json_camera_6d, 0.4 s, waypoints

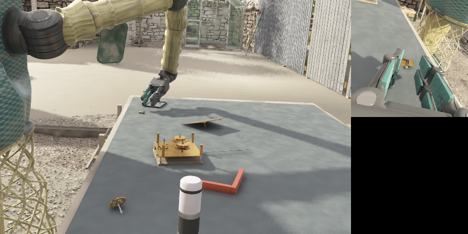R -119 -76 1723, -37 59 -72, -92 -14 36, 33. Camera 428, 5 -96 -26
{"arm": {"position": [-0.119, -0.076, 1.723], "rotation": [-0.116, -0.793, -0.598, -0.922, -0.138, 0.362], "gripper": 0.033}}

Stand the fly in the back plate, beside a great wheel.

{"arm": {"position": [-0.130, -0.059, 1.706], "rotation": [-0.117, -0.793, -0.598, -0.922, -0.137, 0.362], "gripper": 0.013}}
